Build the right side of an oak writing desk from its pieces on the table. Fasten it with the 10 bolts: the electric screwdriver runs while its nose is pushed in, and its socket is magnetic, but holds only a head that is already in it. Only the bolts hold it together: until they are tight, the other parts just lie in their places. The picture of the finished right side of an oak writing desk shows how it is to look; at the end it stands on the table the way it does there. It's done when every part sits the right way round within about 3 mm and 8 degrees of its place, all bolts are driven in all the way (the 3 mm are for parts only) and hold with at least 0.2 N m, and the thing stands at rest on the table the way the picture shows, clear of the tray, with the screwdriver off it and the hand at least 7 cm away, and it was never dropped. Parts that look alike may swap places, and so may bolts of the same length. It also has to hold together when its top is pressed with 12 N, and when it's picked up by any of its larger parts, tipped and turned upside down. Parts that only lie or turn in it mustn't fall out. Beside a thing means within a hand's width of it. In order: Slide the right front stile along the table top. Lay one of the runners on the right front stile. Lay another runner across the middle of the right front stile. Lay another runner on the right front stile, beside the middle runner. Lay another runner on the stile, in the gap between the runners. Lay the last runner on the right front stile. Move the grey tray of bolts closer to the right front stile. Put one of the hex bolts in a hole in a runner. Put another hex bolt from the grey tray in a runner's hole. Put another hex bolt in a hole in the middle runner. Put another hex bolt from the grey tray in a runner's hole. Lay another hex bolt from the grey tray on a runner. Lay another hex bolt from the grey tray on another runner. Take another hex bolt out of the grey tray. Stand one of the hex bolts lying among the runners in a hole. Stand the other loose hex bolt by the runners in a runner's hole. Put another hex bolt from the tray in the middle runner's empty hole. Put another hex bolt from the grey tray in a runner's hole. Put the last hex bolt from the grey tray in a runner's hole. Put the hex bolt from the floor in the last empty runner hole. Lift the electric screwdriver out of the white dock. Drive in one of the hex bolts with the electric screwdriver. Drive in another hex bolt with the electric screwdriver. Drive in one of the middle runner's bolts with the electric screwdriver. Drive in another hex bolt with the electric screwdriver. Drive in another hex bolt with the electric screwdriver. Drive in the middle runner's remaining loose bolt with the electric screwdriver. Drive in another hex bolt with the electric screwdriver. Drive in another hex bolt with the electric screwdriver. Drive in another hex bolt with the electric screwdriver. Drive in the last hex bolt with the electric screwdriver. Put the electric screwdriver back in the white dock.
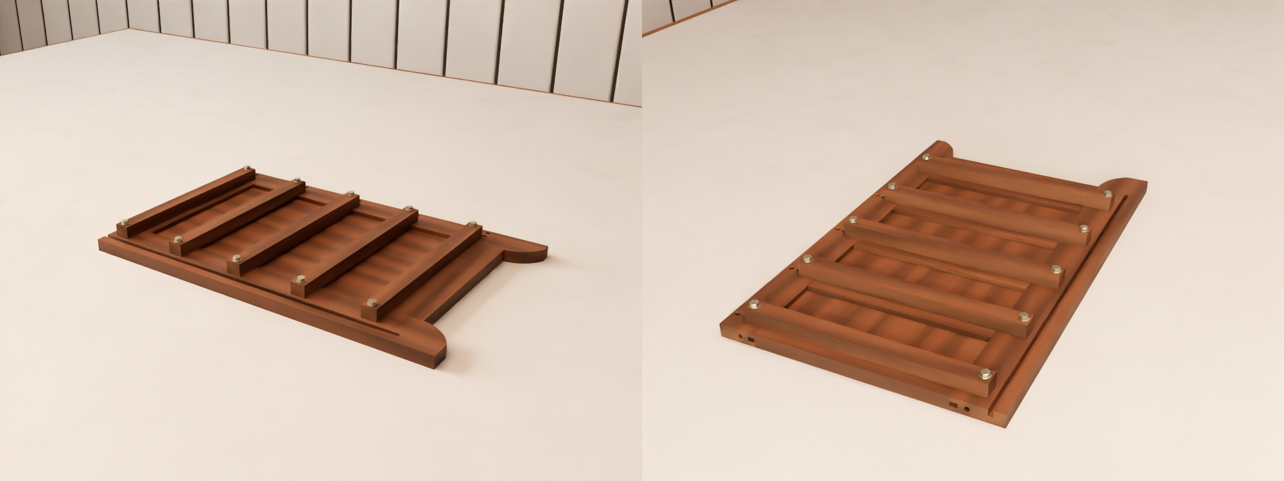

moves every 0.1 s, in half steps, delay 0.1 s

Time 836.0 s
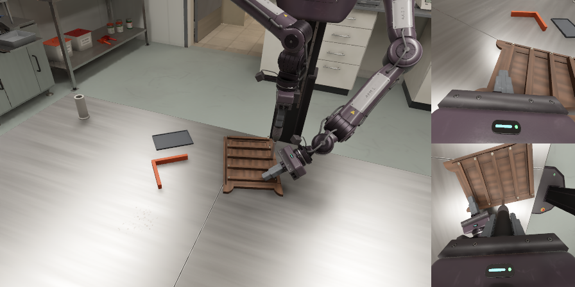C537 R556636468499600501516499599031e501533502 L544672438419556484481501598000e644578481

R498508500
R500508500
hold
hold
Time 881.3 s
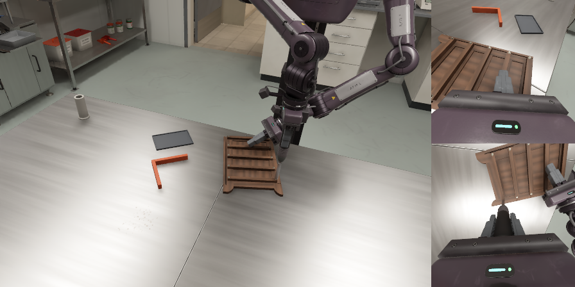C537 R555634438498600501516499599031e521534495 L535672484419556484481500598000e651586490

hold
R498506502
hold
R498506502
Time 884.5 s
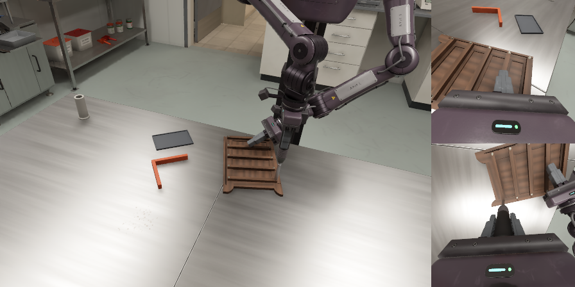C537 R555636438499600501516499599031e522535495 L535672484419556484481500598000e651586490

hold
hold
R498508502
hold
hold
R498510502
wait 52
R498508502
R498504502
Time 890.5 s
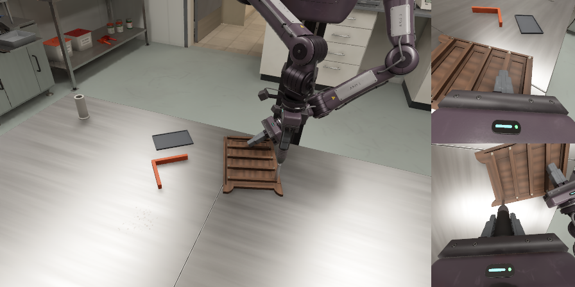C537 R555636438499600501516499599031e522535495 L535672484419556484481500598000e651586490

R498496502
R500484502
R498474504
R498468502
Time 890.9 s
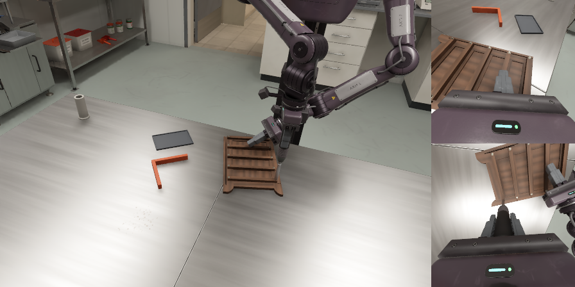C537 R555634438498600501516499599031e520533495 L535672484419556485481500598000e651586490

R498474504
hold
hold
hold
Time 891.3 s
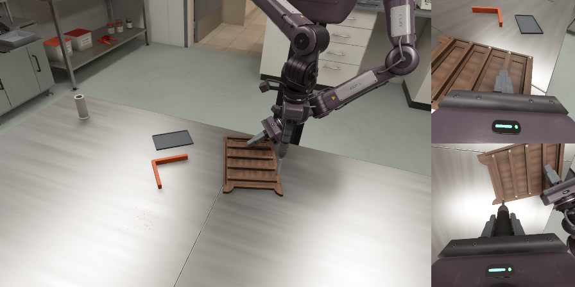C537 R555630438499600501516500599031e519532495 L535672484419556485481500598000e651586490

R498498502
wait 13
R498494502 L509524505
R498490502 L507520505
R498488502 L508516503
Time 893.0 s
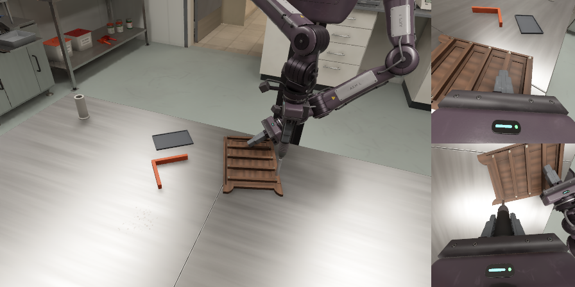C537 R555630438499600501516499599031e519531495 L535672484419556485481500598000e651586490

R500488502 L504508502
R500488502 L502494502
R500490502 L500480502
R500492504 L498460500
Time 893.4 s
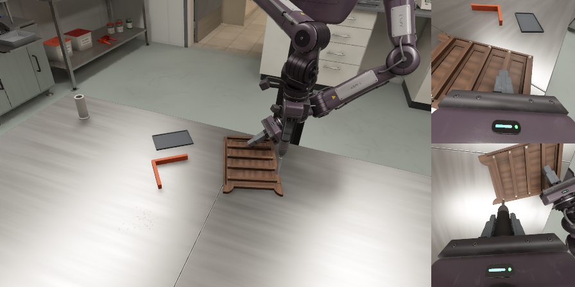C537 R555628438499600501516499599031e518530495 L536672484420558485481500598000e652586490

L500454500
L500456502
L500464502
L500474502
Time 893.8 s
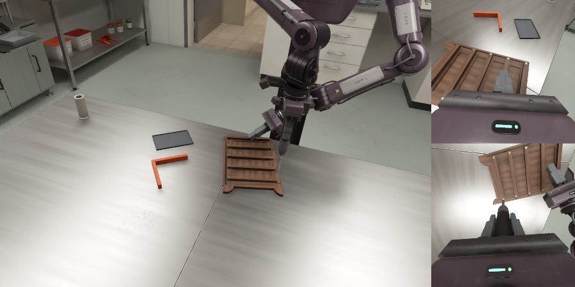C537 R555627438499600501516499599031e518530495 L535663484421559485481500598000e655582487

L500484500
L500490502
hold
hold
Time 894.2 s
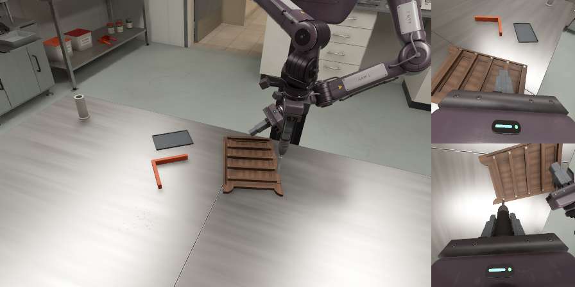C537 R555627438499600501516499599031e518530495 L535659484421559485481500598000e657581485

hold
hold
B500498500
B500489500
B500476500
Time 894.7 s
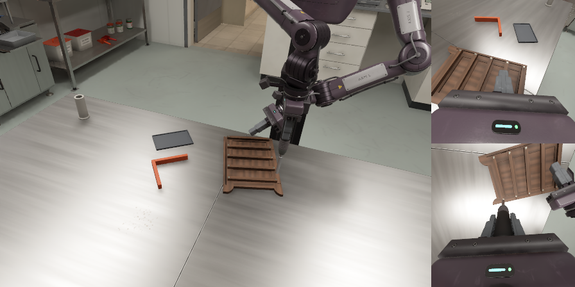C537 R554627438499600501516499599031e518530496 L535659484421559485481500598000e657581485

B500463500
R487496506 B499454500
B499447500
B499443500
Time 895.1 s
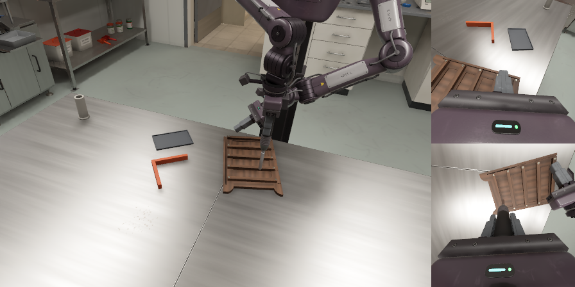C537 R538627444499600501516499599031e503530500 L518659490421559485481500598000e642581490

B499443500
B499446500
B500452501
B500461500
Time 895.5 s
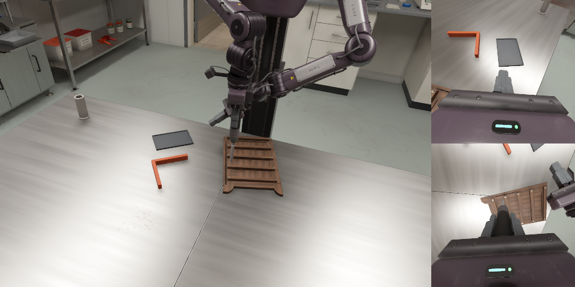C537 R514627452499600501516500599031e480530509 L495659498421559485481500598000e620581499

B500473500
B500486500
hold
hold
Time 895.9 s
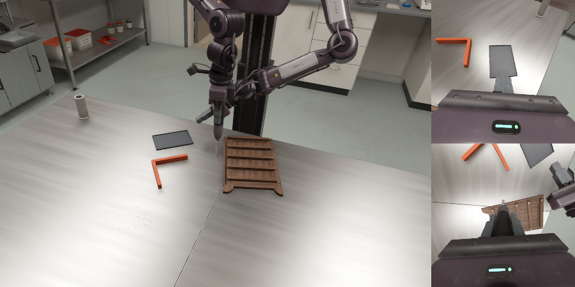C537 R504627456499600501516500599031e468530513 L485659501421559485481500598000e608581503

hold
hold
hold
hold
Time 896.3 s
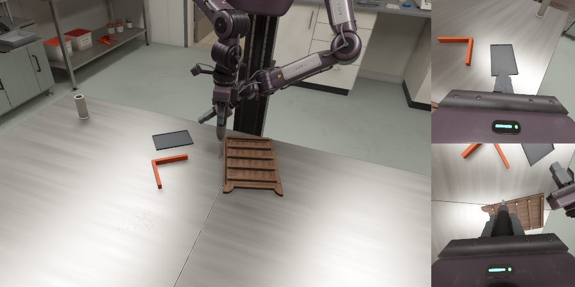C537 R506627455499600501516499599031e469530512 L487659501421559485481500598000e608581503

hold
hold
hold
hold
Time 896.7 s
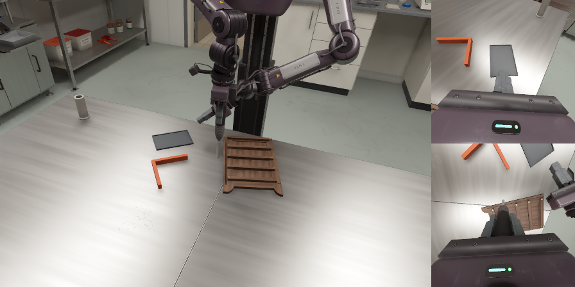C537 R505627455499600501516499599031e468530513 L486659501421559485481500598000e608581503

hold
hold
hold
hold
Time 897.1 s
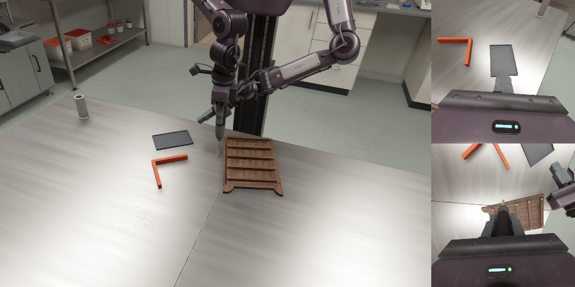C537 R505627455499600501516499599031e469530513 L486659501421559485481500598000e608581503

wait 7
R497496506 L500498502500500500540
R489494509 L502498502500500498540
R478492515500498500500 L508496501500500496540
R461490523500496500500 L521492497501500492540
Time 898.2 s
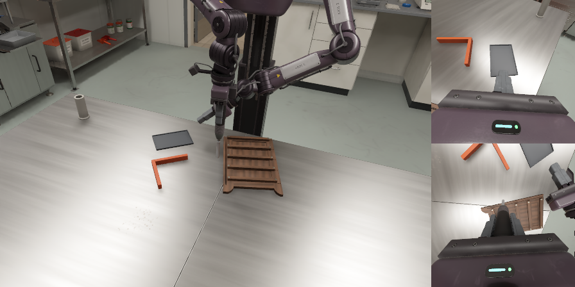C537 R504627456499600501516499599031e467530513 L486659501421559485481500598000e608581502

R444488531500494500500 L535488492502500484540
R424486541500492500500 L554484489505500474540
R413484550500492500500 L568478486506500468538
R409484549500492500500 L579474484506500465500
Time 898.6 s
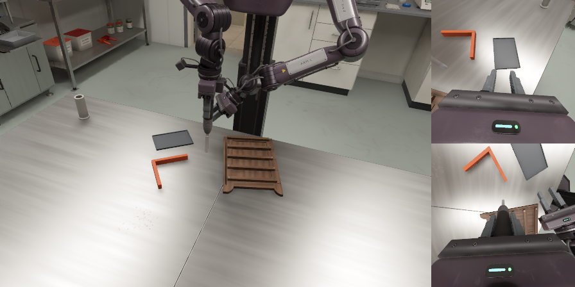C537 R493625462498600501511500599031e454527517 L494656499429569487481500598037e613576499

R409484549500490500500e430478546 L585474482507500461500
R409484547500490500500 L591474479507500459500e517456474
R411484547500492500500e439482553 L593472479507500459500
R413486550502492500500 L595470480509500459500e503468472
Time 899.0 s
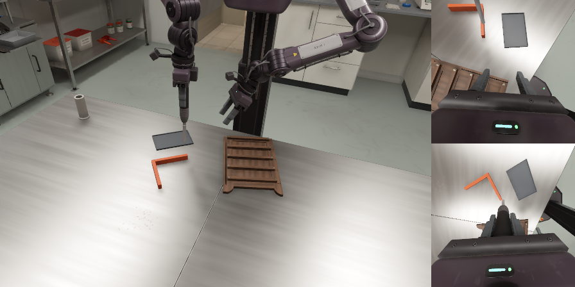C537 R473622472499600500504500600031e436523529 L512650494451586490481500598060e620565494

R416480546500490500500e453480555 L592464475509500461500
R415486550502490500500 L593470479507500459500e487474472
R416480544500492500500e460480560 L585466478507500461500
R415486550502492500500 L576474485508500465500e481474473
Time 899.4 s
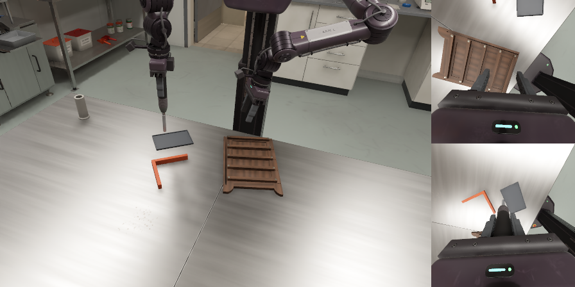C537 R453619482499600500497500600031e423520543 L532643489478597495481500598060e621557489

R416476544500492500500 L560476487505500472500e481458473
R415482548500490500500 L543486493502500480500
R415484548500490500500 L527492497501500488500e488480486
R413484548500492500500 L512496501
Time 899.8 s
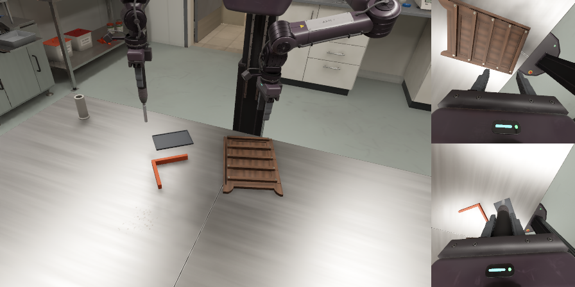C537 R434616492500600501490499600031e416517557 L546639486498600499481501598060e618551485

R412484545500492502500 L504498500
R411482547500492502500
R411478549500492500500
R413478550500490500500
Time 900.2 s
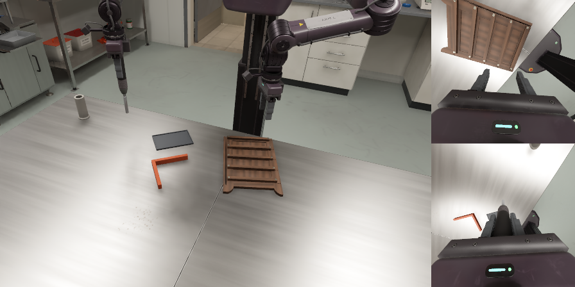C537 R414613503500600501484499599031e412517571 L547639486500600500481500598060e618549484

R415482548500490502500e496496534
R418484546500492502500
R418484544500492500500
R416484546500492500500
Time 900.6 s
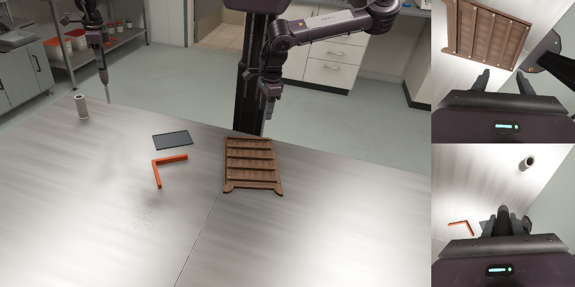C537 R395610513500600501477499597031e410517582 L547638486500600500481500598060e617549484

R413482548500490502500
R415482550500490502500
R419484548500492500500
R426486543500492502500
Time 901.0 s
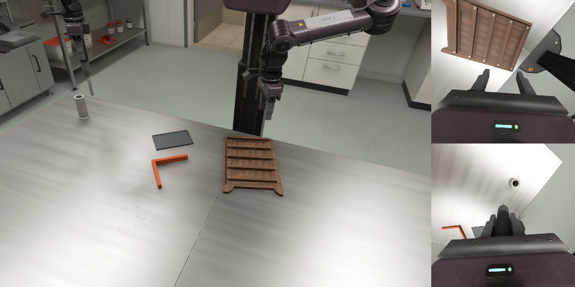C537 R376607523500600501470499595031e410518586 L547639486500600500481500598060e618549484

R437492535502494502500
R455500523502496502500
R472506515500496502500
R489508509
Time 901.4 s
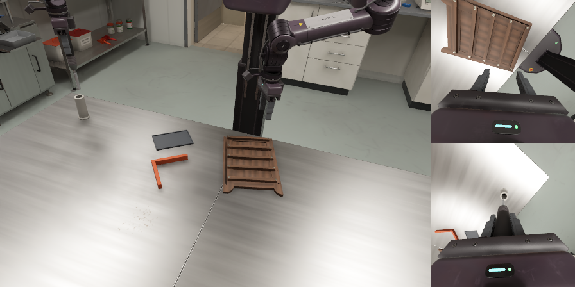C537 R361606531500600501466499594031e410518583 L547639486500600500481501598060e618549484

R501508504
R504504500500500500500
hold
hold
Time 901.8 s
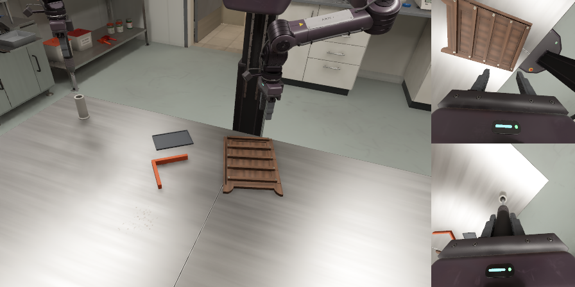C537 R359609531500600501465499594031e410519582 L547639486500600500481500598060e618549484

hold
hold
hold
hold
R504496502
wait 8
R506500503
R506508501
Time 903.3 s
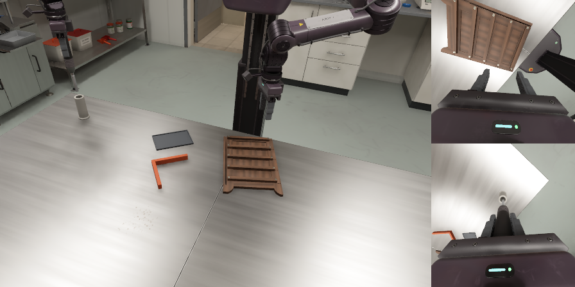C537 R359609531500600501465499594031e410519581 L547639486500600500481500598060e618549484

R508522501
R508532501
R506542501
R502550500
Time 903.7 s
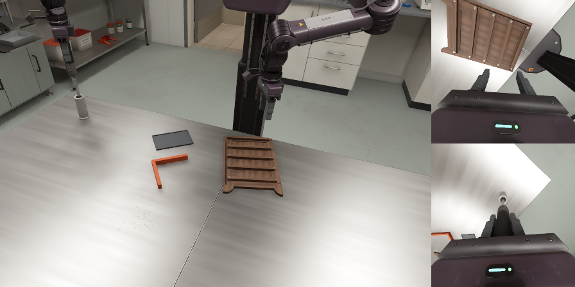C537 R360615531500600501465499594031e410521581 L547639486500600500481500598060e618549484

R504554502
R506552503
R506544503
R504536500
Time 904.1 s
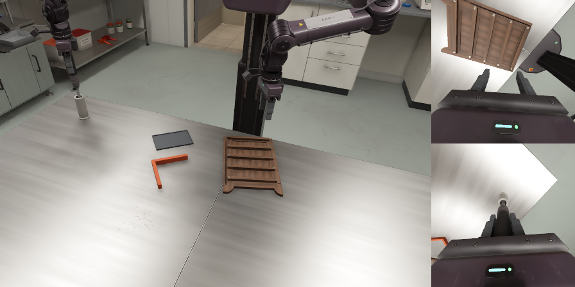C537 R360627531500600501465499594031e410525577 L547639486500600500481500598060e618549484

R502528502
R504524502
R504520502
R503516504
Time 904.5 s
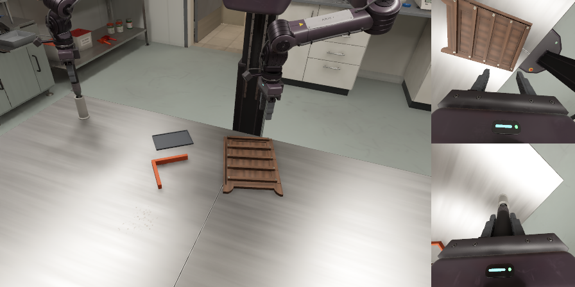C537 R360635531500600501465499594031e411529574 L547639486500600500481500598060e618549484

R504510502
R504506502
hold
hold
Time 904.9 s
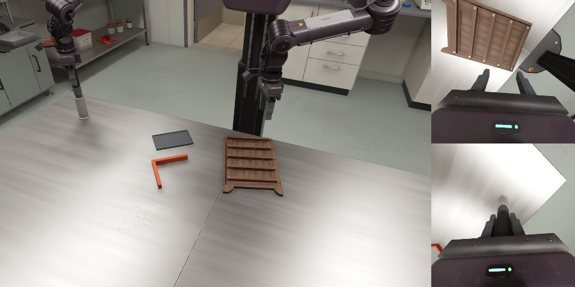C537 R360639532500600501465499594031e411531572 L547639486500600500481500598060e618549484

hold
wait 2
R504500500500500500529
hold
hold
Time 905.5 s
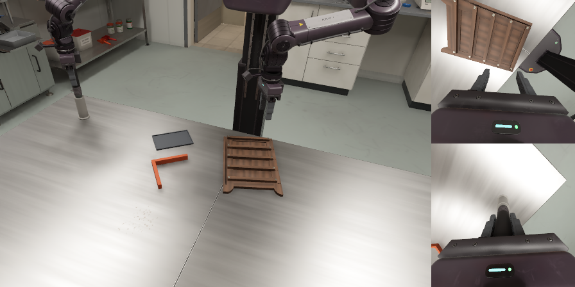C537 R360639531500600501465499594031e411531572 L547639486500600500481500598060e618549484

hold
R504498502
hold
R503492504
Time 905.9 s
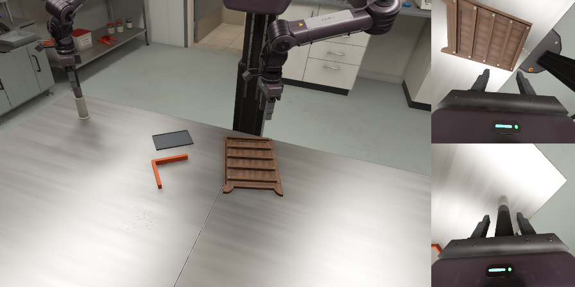C537 R360639531500600501465499594060e411531572 L547639486500600500481500598060e618549484

R504484502
R504472502
R506456503
R506444503
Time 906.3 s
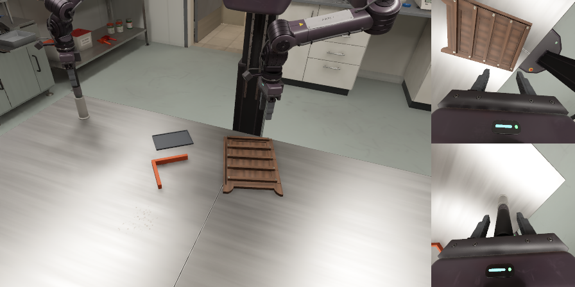C537 R360636531500600501465499594060e411530574 L547639486500600500481500598060e618549484

R504436500
R502434500
R500438500
R500448500500500500500
